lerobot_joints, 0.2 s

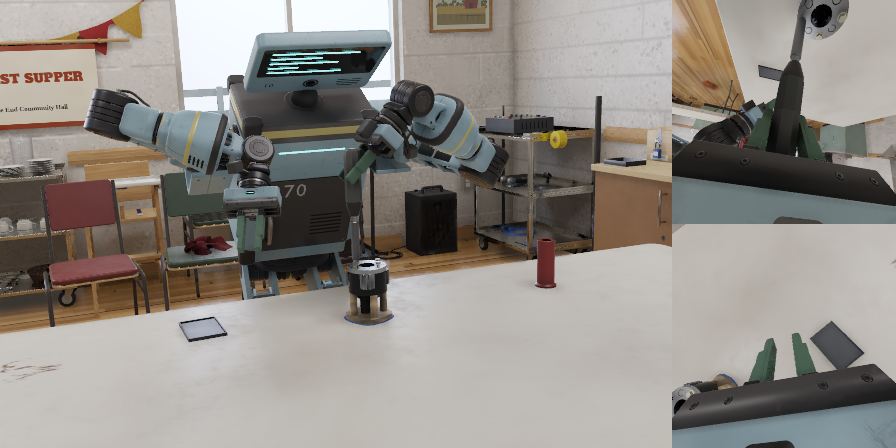R joints 149 44 -120 130 -119 81 114, 512 -235 937, 58 -24 -78, -40 -91 -2, 23. L joints 108 23 -53 98 -85 80 -15, 512 -21 1058, 4 -71 -70, 100 5 0, 32. Torso joints 360. Base. Camera 1865 -479 1247, -94 29 -20, 31 95 -5
{"right_j1.pos": 148.8, "right_j2.pos": 44.1, "right_j3.pos": -120.4, "right_j4.pos": 130.4, "right_j5.pos": -119.0, "right_j6.pos": 81.4, "right_j7.pos": 113.5, "right_grip.pos": 21, "left_j1.pos": 108.0, "left_j2.pos": 22.8, "left_j3.pos": -52.9, "left_j4.pos": 98.4, "left_j5.pos": -85.3, "left_j6.pos": 79.6, "left_j7.pos": -14.6, "left_grip.pos": 29, "t1.pos": 359.6, "forward.pos": 0.0, "left.pos": 0.0, "turn_left.pos": 0.0}

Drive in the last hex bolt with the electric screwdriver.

{"right_j1.pos": 148.8, "right_j2.pos": 44.0, "right_j3.pos": -120.4, "right_j4.pos": 130.3, "right_j5.pos": -119.0, "right_j6.pos": 81.4, "right_j7.pos": 113.5, "right_grip.pos": 21, "left_j1.pos": 110.0, "left_j2.pos": 22.2, "left_j3.pos": -52.1, "left_j4.pos": 94.9, "left_j5.pos": -84.0, "left_j6.pos": 81.2, "left_j7.pos": -16.6, "left_grip.pos": 0, "t1.pos": 359.9, "forward.pos": 0.0, "left.pos": 0.1, "turn_left.pos": 0.0}
